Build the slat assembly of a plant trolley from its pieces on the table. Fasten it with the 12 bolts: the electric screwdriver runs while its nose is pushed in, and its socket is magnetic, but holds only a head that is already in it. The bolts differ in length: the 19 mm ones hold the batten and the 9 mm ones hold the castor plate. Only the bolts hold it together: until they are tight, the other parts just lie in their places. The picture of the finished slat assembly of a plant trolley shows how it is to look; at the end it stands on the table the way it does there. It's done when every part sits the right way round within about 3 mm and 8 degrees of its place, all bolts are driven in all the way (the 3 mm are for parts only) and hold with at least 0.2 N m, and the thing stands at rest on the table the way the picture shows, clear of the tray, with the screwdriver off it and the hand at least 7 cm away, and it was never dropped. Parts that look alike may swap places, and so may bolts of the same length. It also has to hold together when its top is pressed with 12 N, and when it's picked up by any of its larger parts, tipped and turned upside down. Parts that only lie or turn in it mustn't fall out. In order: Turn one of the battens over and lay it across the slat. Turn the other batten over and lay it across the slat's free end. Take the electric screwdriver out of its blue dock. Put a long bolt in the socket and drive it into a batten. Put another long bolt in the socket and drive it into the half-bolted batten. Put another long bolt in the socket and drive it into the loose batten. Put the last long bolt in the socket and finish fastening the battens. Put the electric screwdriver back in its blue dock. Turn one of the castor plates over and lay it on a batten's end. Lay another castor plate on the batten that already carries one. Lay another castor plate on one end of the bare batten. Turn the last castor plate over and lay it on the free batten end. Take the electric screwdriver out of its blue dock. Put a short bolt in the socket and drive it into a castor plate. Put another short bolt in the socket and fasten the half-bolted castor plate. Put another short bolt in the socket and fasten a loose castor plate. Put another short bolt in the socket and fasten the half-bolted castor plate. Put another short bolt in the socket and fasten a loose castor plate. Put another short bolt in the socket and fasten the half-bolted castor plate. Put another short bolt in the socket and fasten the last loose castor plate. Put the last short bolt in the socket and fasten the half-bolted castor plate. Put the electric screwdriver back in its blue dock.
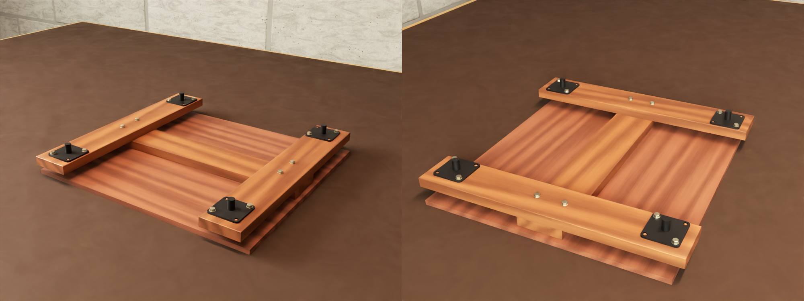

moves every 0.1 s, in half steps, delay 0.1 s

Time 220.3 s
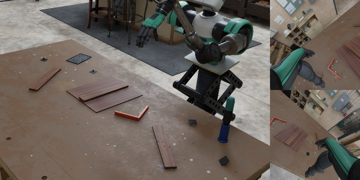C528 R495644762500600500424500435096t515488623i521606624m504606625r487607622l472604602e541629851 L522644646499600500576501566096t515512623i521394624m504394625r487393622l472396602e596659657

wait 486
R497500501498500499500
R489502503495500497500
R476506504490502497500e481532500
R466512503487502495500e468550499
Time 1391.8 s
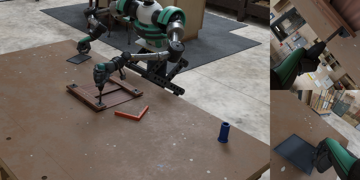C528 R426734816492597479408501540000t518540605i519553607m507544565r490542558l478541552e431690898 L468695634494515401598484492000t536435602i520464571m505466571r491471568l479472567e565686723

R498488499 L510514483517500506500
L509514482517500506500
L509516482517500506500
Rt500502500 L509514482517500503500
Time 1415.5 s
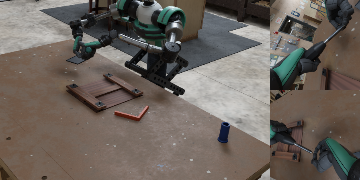C528 R440713759578549461437561452000t519541605i520552606m507544565r490542558l478541552e429694872 L440704716470584456595524482000t536435602i520464571m506466571r491471568l479472567e559687724

Ri500499500
R502498501
Rt500502499
hold
hold
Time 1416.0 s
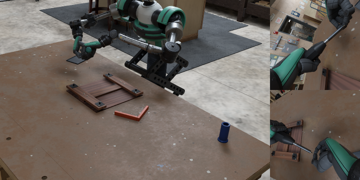C528 R440713759578549461437561452000t518541605i520552606m507544565r490542558l478541552e429694873 L440704716470584455595524482000t536435602i520464571m506466571r491471568l479472567e559687724

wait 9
Ll499487480
hold
hold
hold
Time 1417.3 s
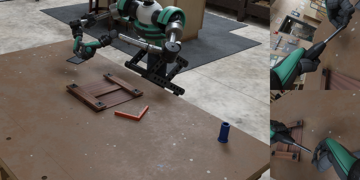C528 R440713759578549461437561452000t518541605i520552606m507544565r490542558l478541552e429694873 L440704716470584455595524482000t536435602i520464571m506466571r491471568l479472567e559687724

Lr498489482
hold
hold
hold
hold
Ll498487481
Lr499489483
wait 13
Li502491482
hold
hold
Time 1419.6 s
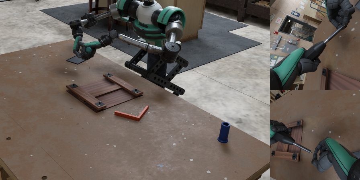C528 R440713759578549461437561452000t518541605i520552606m507544565r490542558l478541552e429694873 L440704716470584455595524482000t536435602i520464571m506466571r491471568l479472567e559687724

hold
hold
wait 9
R500500504 L502494497
R497506517t500501500i500500501m500500502r500500502l501500501 L505484484
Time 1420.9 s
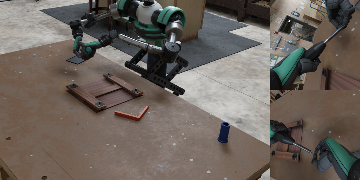C528 R440713759578549461437561452000t518541605i520552606m507544565r490542558l478541552e429694873 L440704716470584455595524482000t536435602i520464571m506466571r491471568l479472567e559687724

R494510529501498503500t499497501i499504501m499500506r500499504l500500503 L504474470496500500500
R485502533502492515500t500495501i499506501r500497505l500499504 L493472456480500498500
R474490528503484530500t500495501i499505501m500500503r500499506 L481474449465500493500
R462484528506478541500m500500502l500500503 L473474444454502491500
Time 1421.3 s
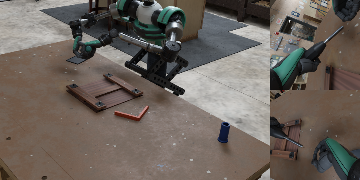C528 R439715763577551462437560451000t518540606i519554607m506544569r490541561l479541554e429694877 L441701711470583453595524481000t536435602i520464571m506466571r491471568l479472567e559686724

R457484533507474546500m500500502r500500502l500500502 L468470441450502491500
R457480533506474548500m500500502r500500501 L470468438450502491500
R460478532508474549500m500500502l500498502 L473470437449502492500
R462478533509474547500m500500502 L475472433449502492500
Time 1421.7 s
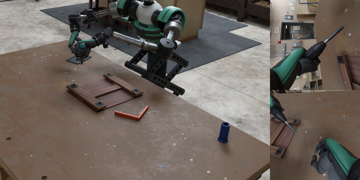C528 R429712771561576478430539441000t518536607i518558608m506544572r490540565l478540558e427688879 L434694696475562425596508474000t536435602i520464571m506466571r491471568l479472567e551682725

R463478534509474547500l500499501 L471472431449502492500t498495498
R462478533506474548500 L471472431449502492500
R464478532506472548500 L472474439450502491500m499489485
R466480533507474546500l501500500 L478484452457502493500
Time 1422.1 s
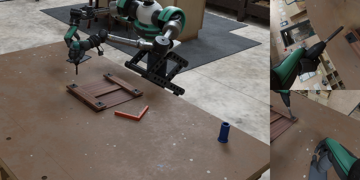C528 R419709778533594492432518429000t518536607i518558608m506544574r490540566l478539560e426682882 L428688680477531408596492473000t537435602i520464571m506466571r491471568l479472567e544680726

R468480530507476544500 L481494465468502495500
R474486524505482534500e500482523 L490512482t497495496
R483492517504488521500 L495520497496502500500
R491496511501494510500 L501516503
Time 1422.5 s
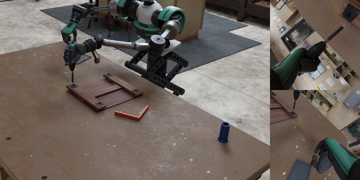C528 R411706784504600499442502419000t518536607i518558608m506544574r490540566l479539560e425679887 L424687672478510403595481476000t537435602i520464571m505466571r491471568l479472567e539680728

Li501491481
hold
hold
hold
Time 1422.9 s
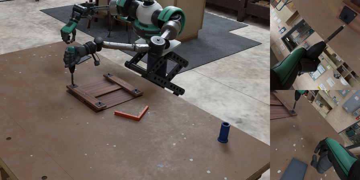C528 R410705785500600500444500417000t518536607i518558608m506544574r490540566l479539560e425678889 L424689672477509403595481476000t536434601i520464571m505466571r491471568l479472567e540681729

hold
Lt498496498m500489485r499489484
hold
Ll498488480
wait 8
Li502491482
hold
hold
hold
hold
hold
hold
L502500501
L503506499
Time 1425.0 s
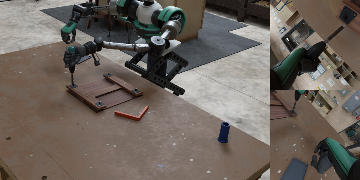C528 R410705785500600500444500417000t518536607i518558608m506544574r490540566l479539560e425678889 L424689672477509403595481476000t536435601i520464571m505466571r491471568l479472567e540681729

L503508499
L502506501l499487481
hold
hold
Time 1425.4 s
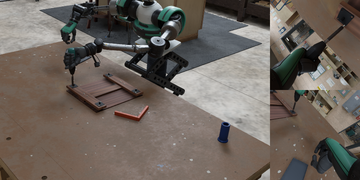C528 R410705785500600500444500417000t518536607i518558608m506544574r490540566l479539560e425678889 L424691672477509403595481476000t536435601i520464571m505466571r491471568l479472567e540682729

hold
hold
Lm500489485r498489484
hold
hold
hold
Ll498488481
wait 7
Lr499489483
hold
hold
hold
hold
L502498501e501494498
L501502503
L501504503
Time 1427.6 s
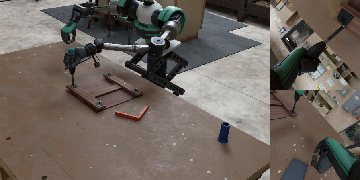C528 R410705785500600500444500417000t518536607i518558608m506544574r490540566l479539560e425678889 L424691672477509403595481476000t536435601i520464571m506466571r491471568l479472567e540682729

hold
L502498501
hold
hold
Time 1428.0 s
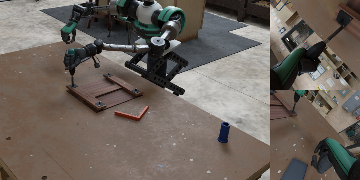C528 R410705785500600500444500417000t518536607i518558608m506544574r490540566l479539560e425678889 L424692672477509403595481476000t536435601i520464571m506466571r491471568l479472567e540682729

hold
Li501492481
hold
hold
hold
hold
Lt497496498
hold
Ll499487480
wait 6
Ll498487481
L502498501
L502502501i502492481
L502508501
L501510503
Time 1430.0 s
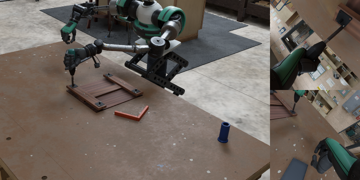C528 R410705785500600500444500417000t518536607i518558608m506544574r490540566l479539560e425678889 L424693672477509403595481476000t536435601i520464571m506466571r491471568l479472567e540683729

L502514501
hold
Lt498495498
hold
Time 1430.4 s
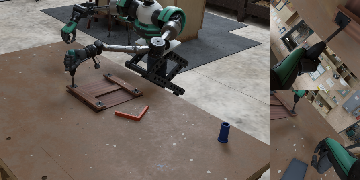C528 R410705785500600500444500417000t518536607i518558608m506544574r490540566l479539560e425678889 L424694672477510403595482475000t536435602i520464571m506466571r491471568l479472567e540683729

hold
hold
hold
L499508502e499522506
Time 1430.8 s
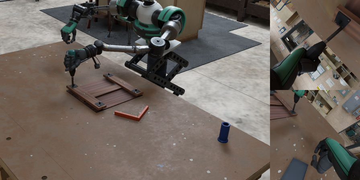C528 R410705785500600500444500417000t518536607i518558608m506544574r490540566l479539560e425678889 L424694672477510403595482475000t536435602i520464571m506466571r491471568l479472567e540683729

L499510502
hold
L501508503t498495496
hold
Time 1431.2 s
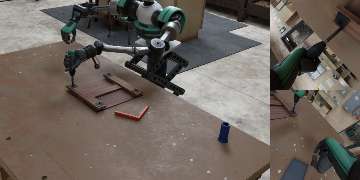C528 R410705785500600500444500417000t518536607i518558608m506544574r490540566l479539560e425678889 L424694672477510403595482475000t536435603i520464571m506466571r491471568l479472567e540686730

L501510503
L499510502t498495497
L499512502
hold
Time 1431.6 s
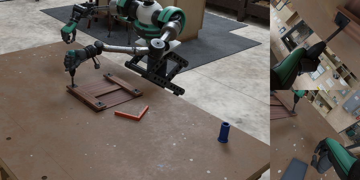C528 R410705786500600500444500417000t518536607i518558608m506544574r490540566l479539560e425678889 L424694672477510403595482476000t536434601i520464571m506466571r491471568l479472567e540686730

hold
Li502491482
Lt498495498
hold
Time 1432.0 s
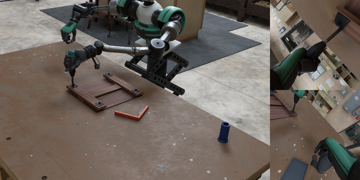C528 R410705786500600500444500417000t518536607i518558608m506544574r490540566l479539560e425678889 L424694672477510403595482475000t536434601i520464571m506466571r491471568l479472567e540686730

L501512503
Ll498488481
hold
hold
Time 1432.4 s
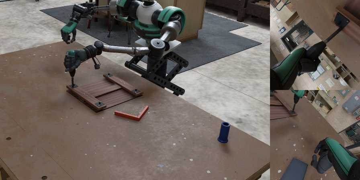C528 R410705786500600500444500417000t518536607i518558608m506544574r490540566l479539560e425678889 L424695672477510403595482475000t537435602i520464571m505466571r491471568l479472567e540686730

hold
Lt497495497
hold
L499512502
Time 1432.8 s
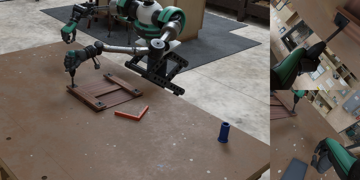C528 R410705786500600500444500417000t518536607i518558608m506544574r490540566l479539560e425678889 L424695672477510403595482475000t537435602i520464571m506466571r491471568l479472567e540686730

hold
hold
hold
hold
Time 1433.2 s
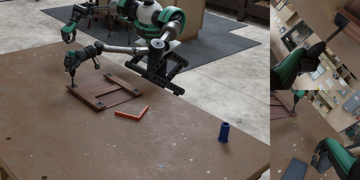C528 R410705786500600500444500417000t518536607i518558608m506544574r490540566l479539560e425678889 L424695672477510403595482475000t536435602i520464571m505466571r491471568l479472567e540686730

hold
hold
L499512502i501491481l499487481
hold
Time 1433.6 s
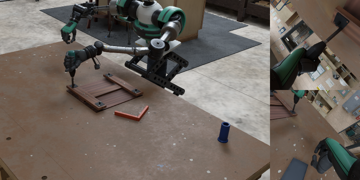C528 R410705786500600500444500417000t518536607i518558608m506544574r490540566l479539560e425678889 L424695672477510403595482475000t536435602i520464571m505466571r491471568l479472567e540686730

hold
Lm499489485
L500512500
hold
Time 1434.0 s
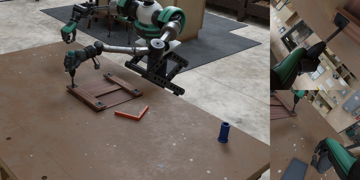C528 R410705786500600500444500417000t518536607i518558608m506544574r490540566l479539560e425678889 L424695672477510403595482476000t536435602i519464571m505466571r491471568l479472567e539686730

hold
hold
Lt498495496m500489485
hold
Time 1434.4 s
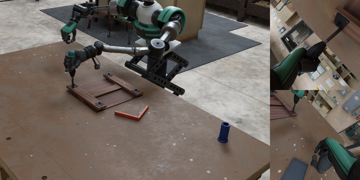C528 R410705786500600500444500417000t518536607i518558608m506544574r490540566l479539560e425678889 L424695672477510403595482475000t536435602i519464571m505466571r491471568l479472567e540686730

Li502491482
L501514503r499489484l498488481
Lt498495498
L500512500
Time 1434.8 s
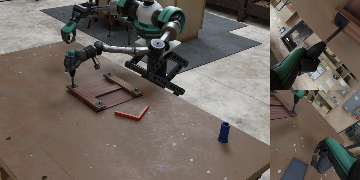C528 R410705786500600500444500417000t518536607i518558608m506544574r490540566l479539560e425678889 L424695672477510403595482475000t536434601i520464571m505466571r491471568l479472567e540686730

Lm500489485
Lt498495497l499487481
hold
hold
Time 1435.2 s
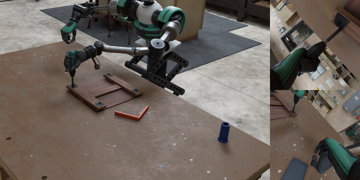C528 R410705786500600500444500417000t518536607i518558608m506544574r490540566l479539560e425678889 L424695672477510403595482475000t536435602i520464571m505466571r491471568l479472567e540686730

hold
Le484580542
hold
Ll498488481
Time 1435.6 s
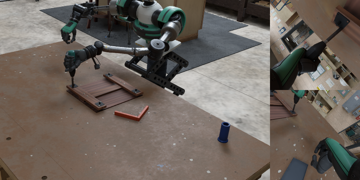C528 R410705785500600500444500417000t518536607i518558608m506544574r490540566l479539560e425678889 L424694673476509403595481475000t536435602i520464571m505466571r491471568l479472567e539690732

L502510501
Lm500489485
hold
L500514500
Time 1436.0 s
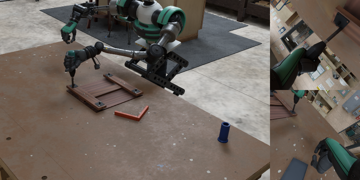C528 R410705786500600500444500417000t518536607i518558608m506544574r490540566l479539560e425678889 L424695672477510403595482476000t536435602i520464571m505466571r491471568l479472567e537695735

hold
hold
hold
hold
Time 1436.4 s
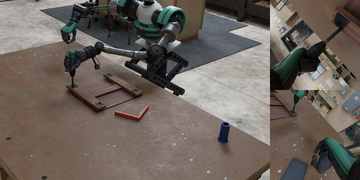C528 R410705786500600500444500417000t518536607i518558608m506544574r490540566l479539560e425678889 L424695672477510403595482475000t536435602i520464571m505466571r491471568l479472567e537695735

hold
Ll499487481
hold
hold
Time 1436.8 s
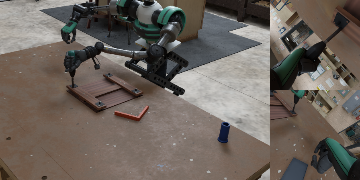C528 R410705786500600500444500417000t518536607i518558608m506544574r490540566l479539560e425678889 L424695672477510403595482475000t536435602i520464571m505466571r491471568l479472567e537695735

hold
hold
Lt497495498
hold
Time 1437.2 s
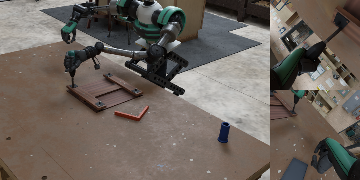C528 R410705786500600500444500417000t518536607i518558608m506544574r490540566l479539560e425678889 L424695672477510403595482475000t536435602i520464571m505466571r491471568l479472567e537695735

hold
hold
hold
hold
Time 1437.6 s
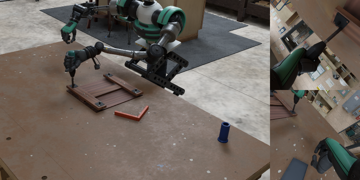C528 R410705786500600500444500417000t518536607i518558608m506544574r490540566l479539560e425678889 L424695672477510403595482475000t536435603i520464571m505466571r491471568l479472567e537695735

Ll498488481
Lt498495496
hold
hold
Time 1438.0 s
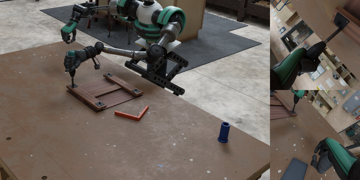C528 R410705786500600500444500417000t518536607i518558608m506544574r490540566l479539560e425678889 L424695672477510403595482475000t536435603i520464571m505466571r491471568l479472567e537695735

Lt498495497
hold
hold
hold
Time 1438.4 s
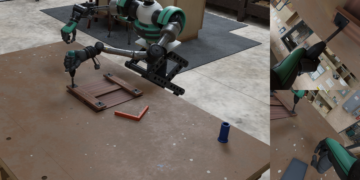C528 R410705786500600500444500417000t518536607i518558608m506544574r490540566l479539560e425678889 L424695672477510403595482475000t536435601i520464571m505466571r491471568l479472567e537695735

hold
Lt498495498
L501512498502500501500i502492481
L504510493504500500500
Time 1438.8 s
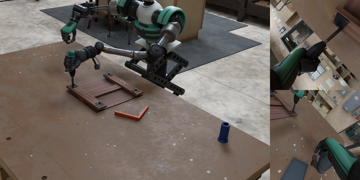C528 R410705786500600500444500417000t518536607i518558608m506544574r490540566l479539560e425678889 L424695672477510403595482475000t536435602i520464571m505466571r491471568l479472567e537695735

L505508491506500501500
L503506490508498502500
L505508487510500503500
L507508485513500505500l499487481
